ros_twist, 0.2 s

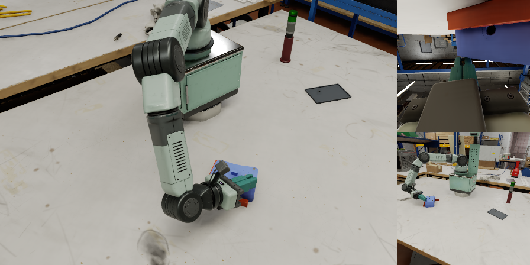R 441 -166 80, 6 96 -27, -99 2 -12, 6. Camera 875 -688 816, -59 48 -65, 63 78 0

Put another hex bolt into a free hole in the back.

twist: {linear: {x: -0.001, y: 0.000, z: -0.003}, angular: {x: 0.00, y: 0.00, z: 0.00}}
gripper: {position: 0.011}
